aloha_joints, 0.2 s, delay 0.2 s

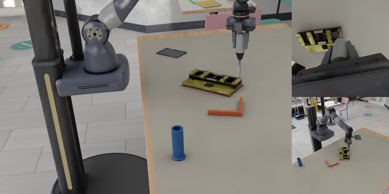R joints 5 56 49 0 75 -64, 662 -47 197, 0 0 -100, 86 -50 0, 38. Torso joints 513. Base. Camera 230 -1601 763, 1 90 -44, 100 -5 -8
[0.080, 0.982, 0.847, 0.006, 1.314, -1.124, 0.34, 0.513, 0.000, 0.000, 0.000]

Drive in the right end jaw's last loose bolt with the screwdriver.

[0.080, 0.989, 0.848, 0.006, 1.309, -1.125, 0.00, 0.513, 0.000, 0.000, 0.000]
